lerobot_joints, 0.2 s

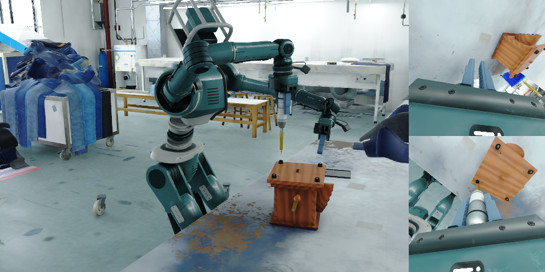R joints 129 43 -112 99 -62 89 0, 453 -199 356, 3 4 -100, 77 -64 0, 31. L joints 75 36 -83 75 -65 65 35, 537 86 145, -6 -65 -76, 14 -76 63, 11. Torso joints 387. Base. Camera 816 -1626 623, -41 88 -24, 91 42 -2
{"right_j1.pos": 128.8, "right_j2.pos": 43.0, "right_j3.pos": -112.4, "right_j4.pos": 98.6, "right_j5.pos": -62.2, "right_j6.pos": 88.9, "right_j7.pos": 0.4, "right_grip.pos": 28, "left_j1.pos": 74.7, "left_j2.pos": 35.5, "left_j3.pos": -83.2, "left_j4.pos": 74.7, "left_j5.pos": -64.7, "left_j6.pos": 64.7, "left_j7.pos": 35.4, "left_grip.pos": 10, "t1.pos": 387.2, "forward.pos": 0.0, "left.pos": 0.0, "turn_left.pos": 0.0}

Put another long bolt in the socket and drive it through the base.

{"right_j1.pos": 128.9, "right_j2.pos": 42.9, "right_j3.pos": -112.4, "right_j4.pos": 98.6, "right_j5.pos": -62.1, "right_j6.pos": 89.0, "right_j7.pos": 0.4, "right_grip.pos": 0, "left_j1.pos": 79.3, "left_j2.pos": 35.7, "left_j3.pos": -89.1, "left_j4.pos": 75.4, "left_j5.pos": -69.1, "left_j6.pos": 65.9, "left_j7.pos": 57.4, "left_grip.pos": 10, "t1.pos": 387.3, "forward.pos": 0.0, "left.pos": -0.2, "turn_left.pos": 0.0}
